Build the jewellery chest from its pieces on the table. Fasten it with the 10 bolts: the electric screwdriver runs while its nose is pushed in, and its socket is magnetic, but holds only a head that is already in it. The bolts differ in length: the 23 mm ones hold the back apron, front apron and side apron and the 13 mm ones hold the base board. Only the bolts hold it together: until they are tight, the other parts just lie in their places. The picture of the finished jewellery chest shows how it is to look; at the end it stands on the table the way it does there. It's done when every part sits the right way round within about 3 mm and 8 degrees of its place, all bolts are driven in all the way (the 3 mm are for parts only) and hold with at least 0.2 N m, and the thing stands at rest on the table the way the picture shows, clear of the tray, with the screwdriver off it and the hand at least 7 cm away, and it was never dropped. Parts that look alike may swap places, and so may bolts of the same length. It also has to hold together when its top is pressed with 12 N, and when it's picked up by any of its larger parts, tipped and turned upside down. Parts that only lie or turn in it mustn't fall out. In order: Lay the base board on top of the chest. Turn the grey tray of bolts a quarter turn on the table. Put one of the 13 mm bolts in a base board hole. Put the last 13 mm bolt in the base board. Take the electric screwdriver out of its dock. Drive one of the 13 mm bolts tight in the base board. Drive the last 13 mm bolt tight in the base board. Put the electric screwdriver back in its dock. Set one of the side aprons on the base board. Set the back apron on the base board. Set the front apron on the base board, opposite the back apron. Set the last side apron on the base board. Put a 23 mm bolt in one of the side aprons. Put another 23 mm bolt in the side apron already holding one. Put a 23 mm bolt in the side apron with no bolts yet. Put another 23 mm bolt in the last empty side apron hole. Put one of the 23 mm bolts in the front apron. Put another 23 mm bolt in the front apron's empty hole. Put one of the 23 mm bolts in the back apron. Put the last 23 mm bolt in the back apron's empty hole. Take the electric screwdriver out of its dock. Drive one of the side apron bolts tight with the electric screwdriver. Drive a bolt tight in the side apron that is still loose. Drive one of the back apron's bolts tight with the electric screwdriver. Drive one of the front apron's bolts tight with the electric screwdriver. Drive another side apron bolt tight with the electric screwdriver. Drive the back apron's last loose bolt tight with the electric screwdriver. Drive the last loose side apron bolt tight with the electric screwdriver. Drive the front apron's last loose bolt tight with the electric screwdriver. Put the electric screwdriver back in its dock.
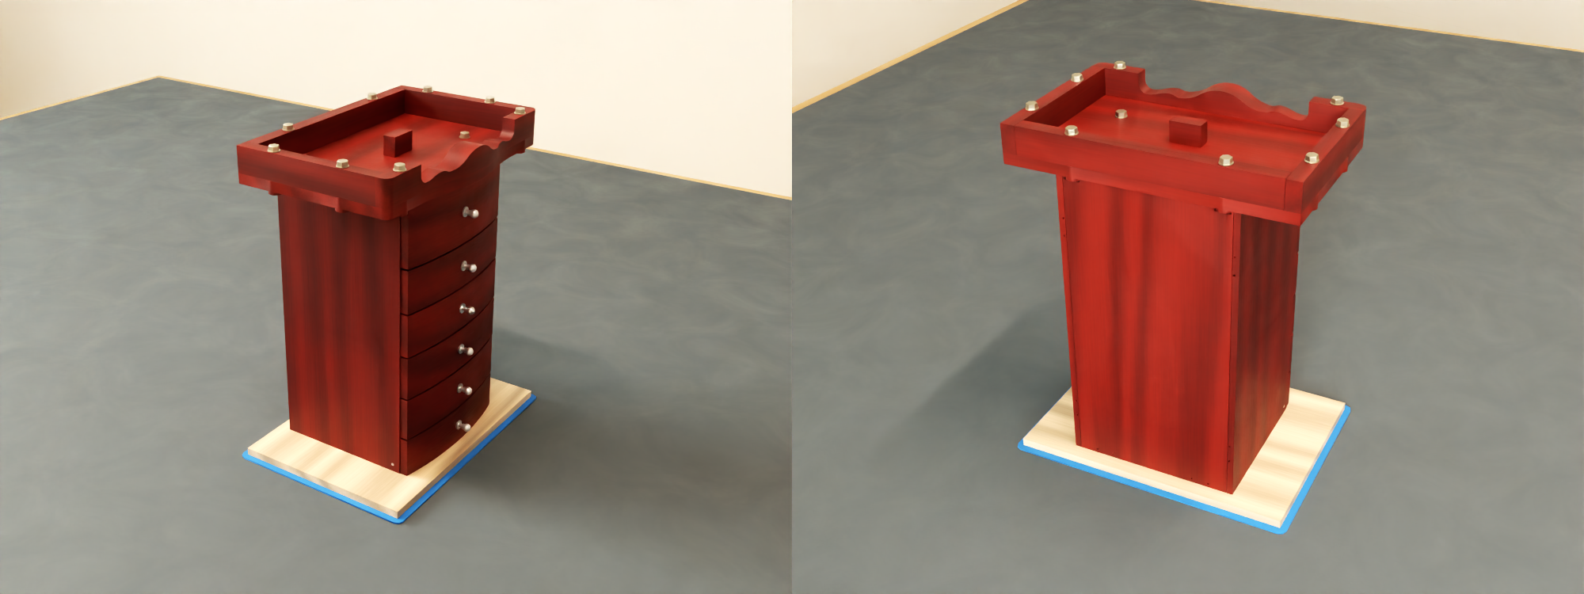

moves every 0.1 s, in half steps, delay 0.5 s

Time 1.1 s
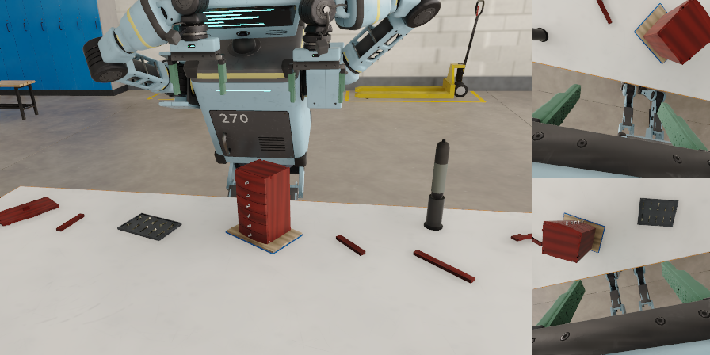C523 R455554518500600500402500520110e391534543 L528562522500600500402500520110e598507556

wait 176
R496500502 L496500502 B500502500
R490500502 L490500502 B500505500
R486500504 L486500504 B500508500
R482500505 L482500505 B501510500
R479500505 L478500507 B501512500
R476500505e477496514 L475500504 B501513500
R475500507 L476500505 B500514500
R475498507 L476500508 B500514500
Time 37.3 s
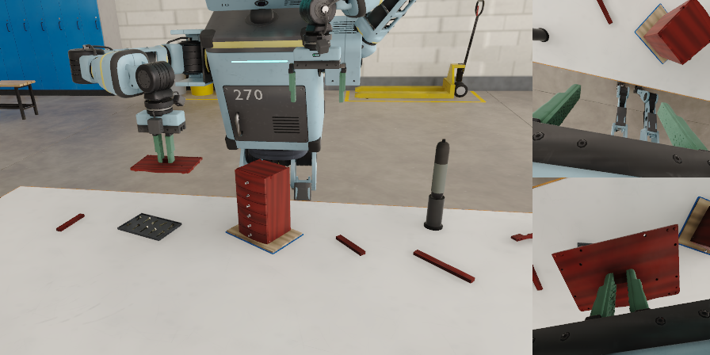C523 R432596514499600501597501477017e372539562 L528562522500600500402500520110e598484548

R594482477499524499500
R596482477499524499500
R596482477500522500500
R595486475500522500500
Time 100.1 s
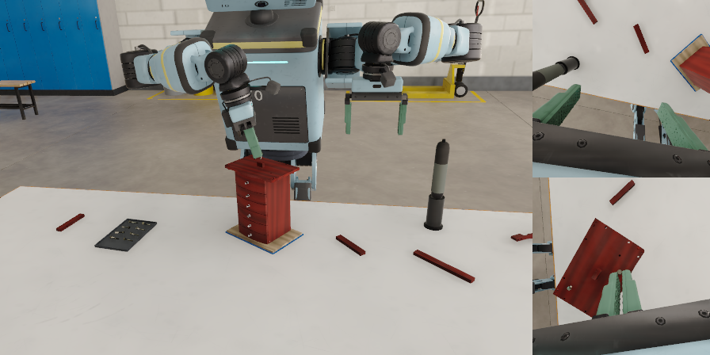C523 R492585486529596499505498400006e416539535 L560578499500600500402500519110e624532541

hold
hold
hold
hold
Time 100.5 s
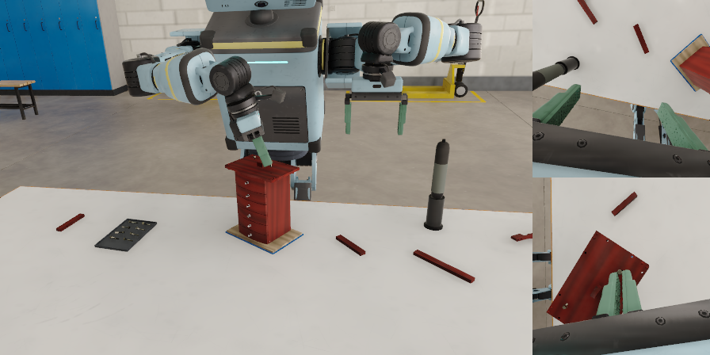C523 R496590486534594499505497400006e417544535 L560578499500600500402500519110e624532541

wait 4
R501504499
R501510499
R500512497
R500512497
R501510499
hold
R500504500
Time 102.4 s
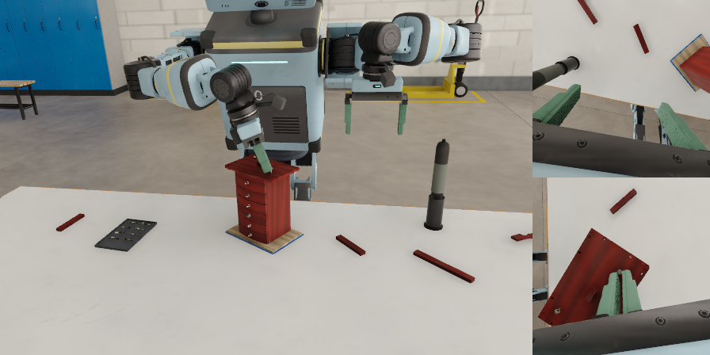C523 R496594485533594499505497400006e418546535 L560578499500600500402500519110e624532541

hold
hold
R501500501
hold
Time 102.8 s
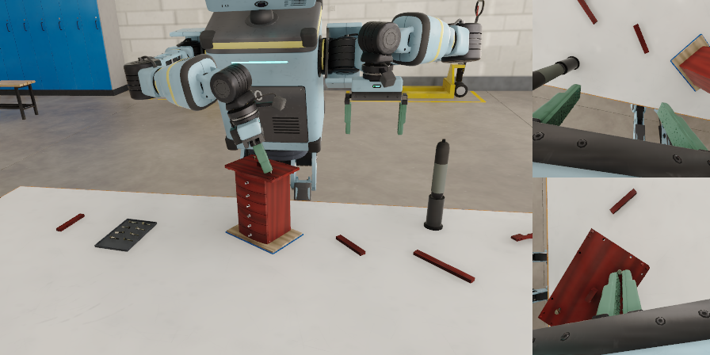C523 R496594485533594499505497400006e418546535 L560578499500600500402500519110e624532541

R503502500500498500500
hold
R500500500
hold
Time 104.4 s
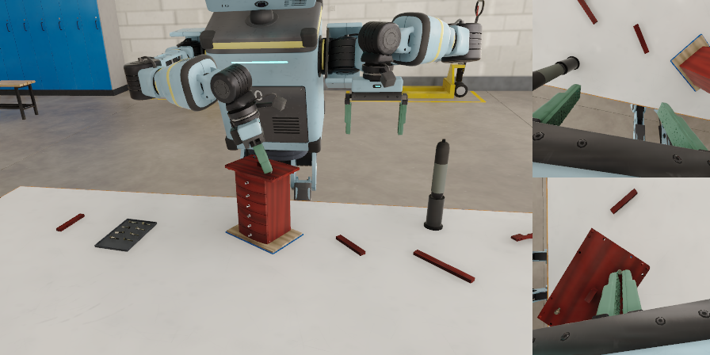C523 R496594486533594499506497400006e418546535 L560578499500600500402500519110e624532541

hold
hold
hold
hold
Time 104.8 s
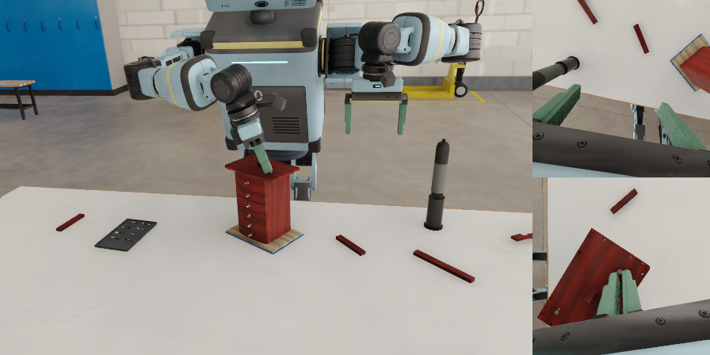C523 R496594486533594499506497400006e418546535 L560578499500600500402500519110e624532541

hold
hold
hold
hold
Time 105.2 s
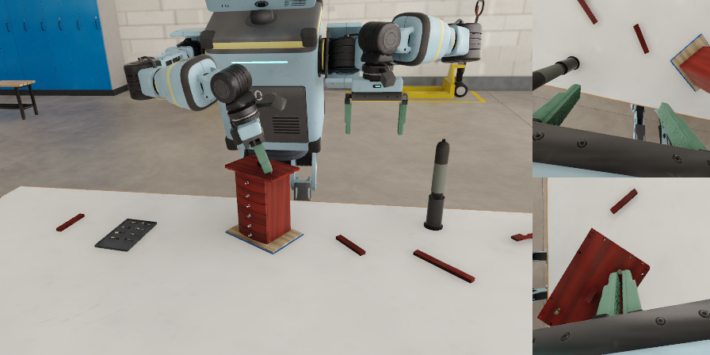C523 R496594486533594499506497400006e418546535 L560578499500600500402500519110e624532541

hold
hold
hold
hold
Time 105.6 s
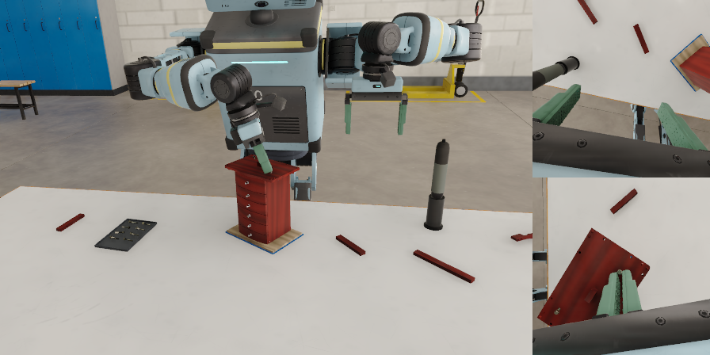C523 R496594486533594499506497400006e418546535 L560578499500600500402500519110e624532541

hold
hold
hold
hold
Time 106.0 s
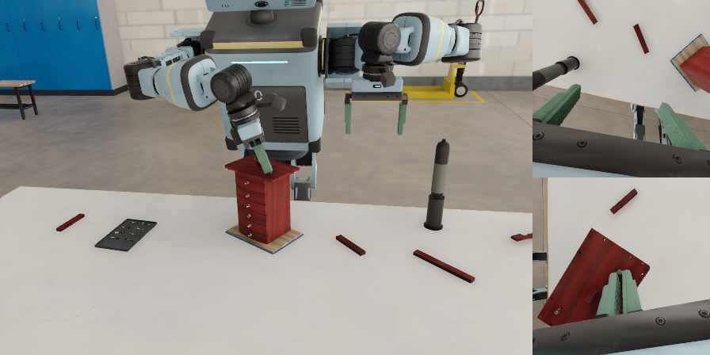C523 R496594486533594499506497400006e418546535 L560578499500600500402500519110e624532541

hold
hold
hold
hold
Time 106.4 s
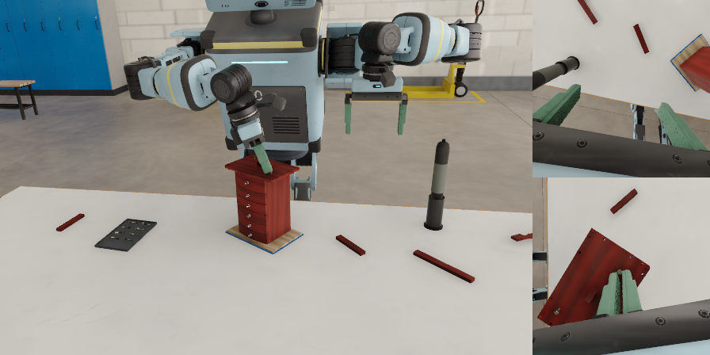C523 R496594486533594499506497400006e418546535 L560578499500600500402500519110e624532541

hold
hold
hold
hold
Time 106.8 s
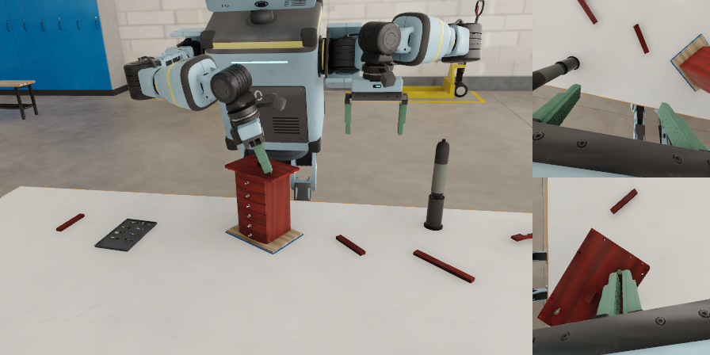C523 R496594486533594499506497400006e418546535 L560578499500600500402500519110e624532541

hold
hold
hold
hold
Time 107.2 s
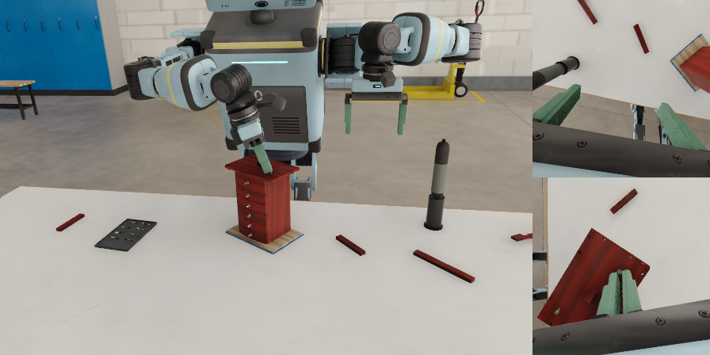C523 R496594486533594499506497400006e418546535 L560578499500600500402500519110e624532541

hold
hold
hold
hold
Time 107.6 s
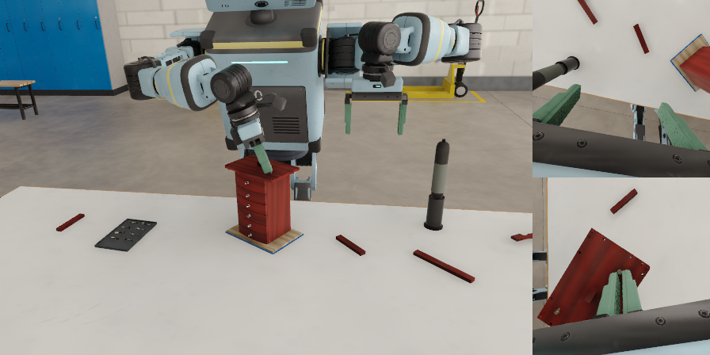C523 R496594486533594499506497400006e418546535 L560578499500600500402500519110e624532541

L503500500500500500496
L516500501500498500500
L531500501500494500489
L552498499500488500500
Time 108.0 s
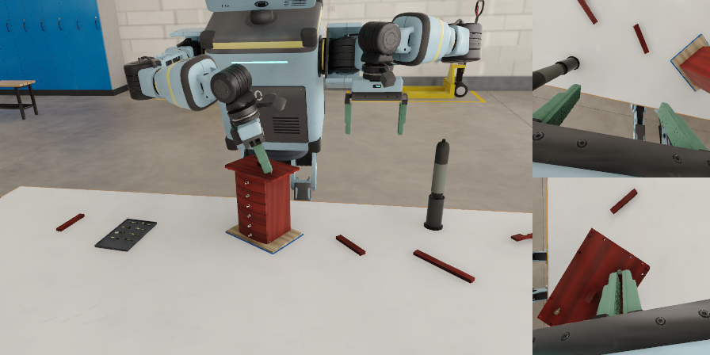C523 R496594486533594499506497400006e418546535 L560578499500600500402500519110e624532541

L571496496500484500489
L585498498500480500500
L591502501500478500488
L592504502500478500500
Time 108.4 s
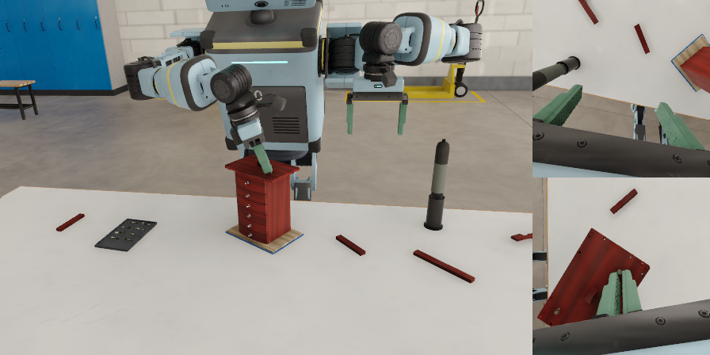C523 R496594485533594499506497400006e418546535 L562578499500600500402500518106e625533542

L591504501500480500492
L581506500500482500500
L564510501500484500497
L545514500501488499500
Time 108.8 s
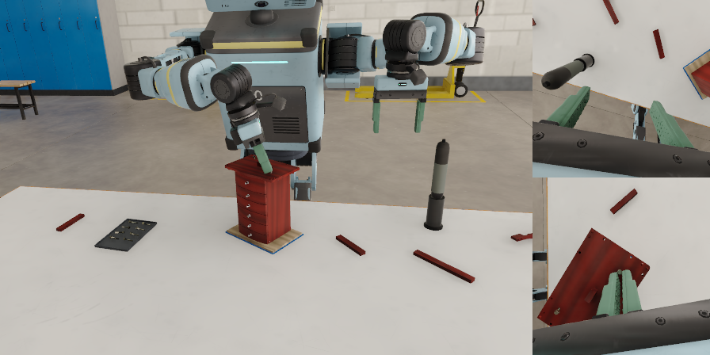C523 R496594485533594499506497400006e418546535 L576577499500600500400500507086e631536551

L530512500501494499500
L514506499500498500500
hold
hold
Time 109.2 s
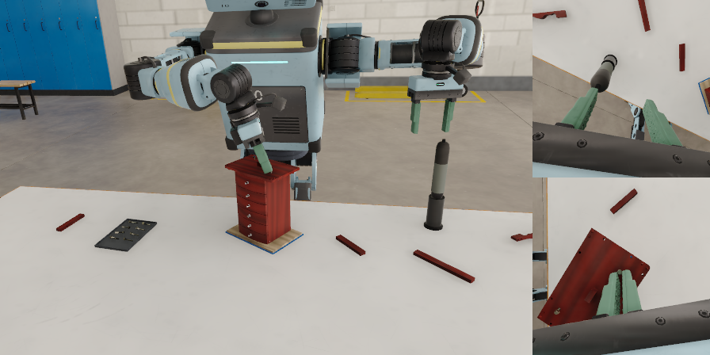C523 R496594486533594499506497400006e418546535 L596578499499600500400499491065e637540562

hold
hold
hold
hold
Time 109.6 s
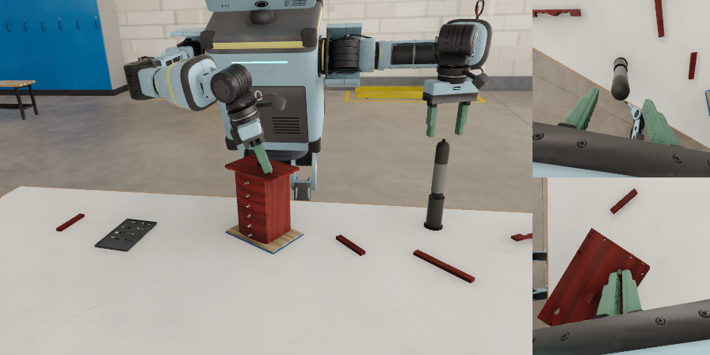C523 R496594485533594499506497400006e418546535 L603580499499600501401499485063e638542566

hold
hold
hold
hold
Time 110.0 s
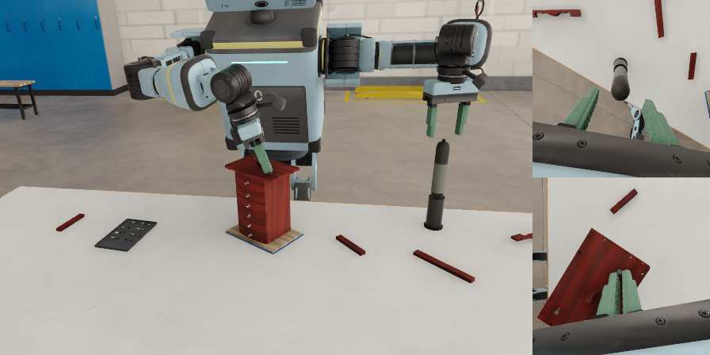C523 R496594486533594499506497400006e418546535 L603580499499600501401499485063e638542566

hold
hold
hold
hold
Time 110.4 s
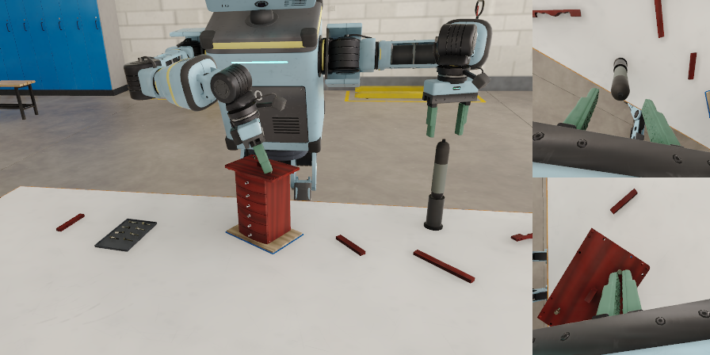C523 R496594486533594499506497400006e418546535 L603580499499600501401499485063e638542566

hold
hold
hold
hold
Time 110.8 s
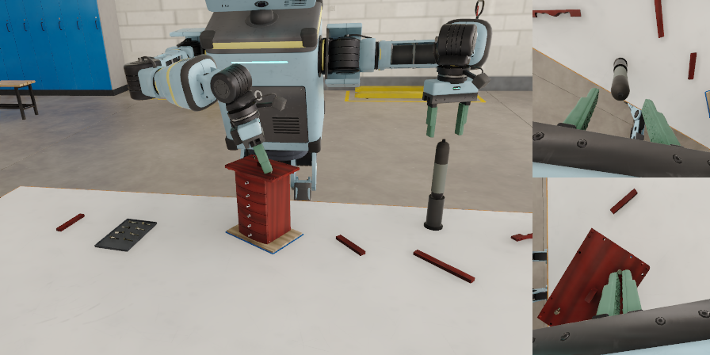C523 R496594486533594499506497400006e418546535 L603580499499600501401499485063e638542566

hold
hold
hold
hold
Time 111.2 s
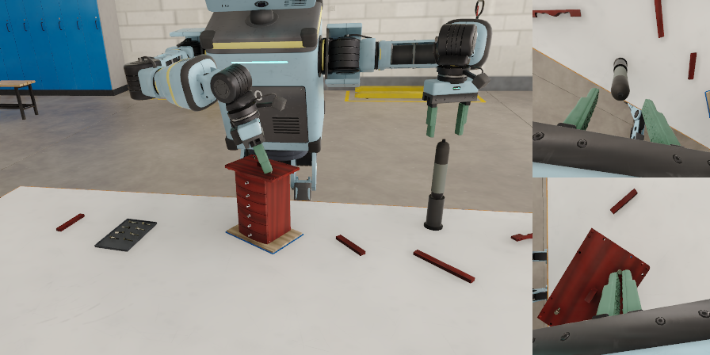C523 R496594486533594499506497400006e418546535 L603580499499600501401499485063e638542566

hold
hold
hold
hold
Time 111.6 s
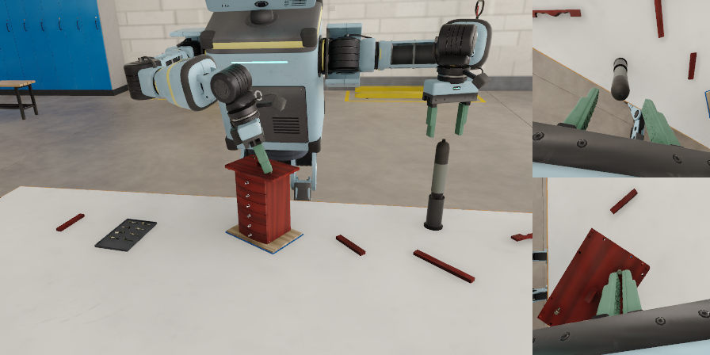C523 R496594486533594499506497400006e418546535 L603580499499600501401499485063e638542566

hold
hold
hold
hold
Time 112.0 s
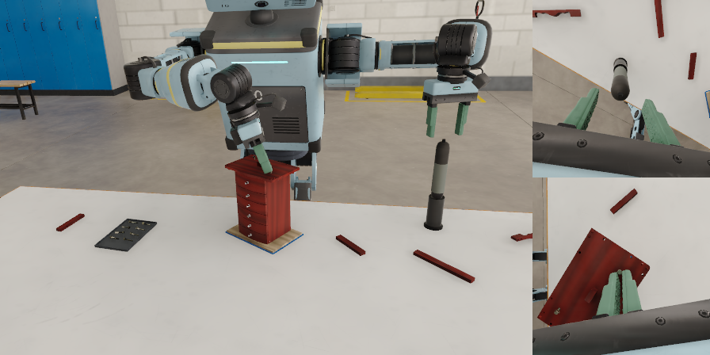C523 R496594486533594499506497400006e418546535 L603580499499600501401499485063e638542566

hold
hold
L500504500500500500495
L501516501
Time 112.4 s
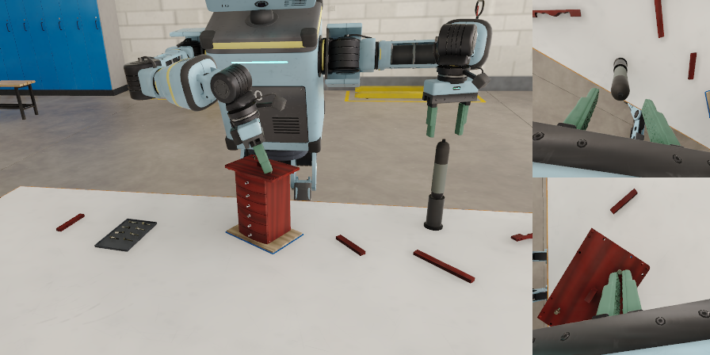C523 R496594486533594499506497400006e418546535 L603580499499600501401499485063e638542566

L501532501500500500491
L503544500
L501550499501500499500
L501550499
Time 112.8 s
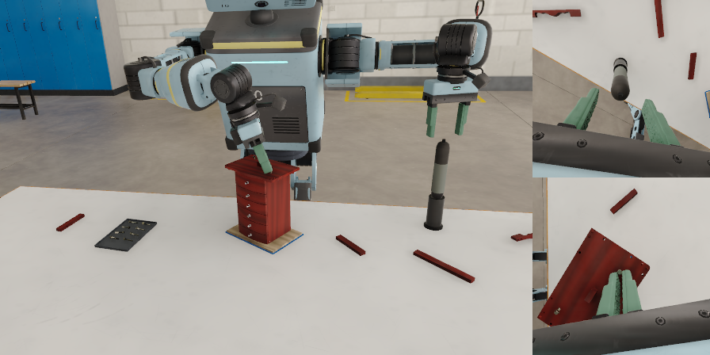C523 R496594486533594499506497400006e418546535 L603580499499600501401499485063e638542566

L500546500
L500538500
L501530499
L501516499
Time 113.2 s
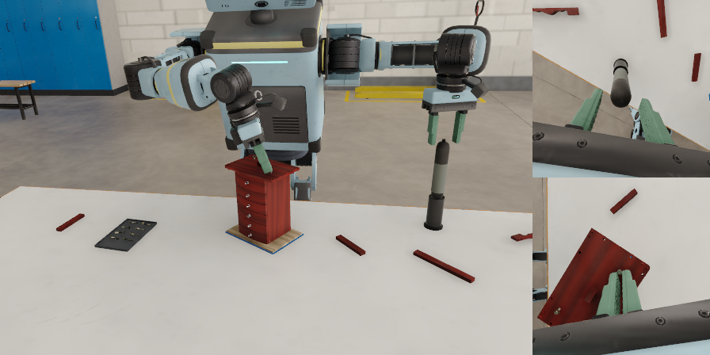C523 R496594486533594499506497400006e418546535 L603587499499600501401499485053e638542567

hold
hold
L500500500500500500460
L500500500500500500460
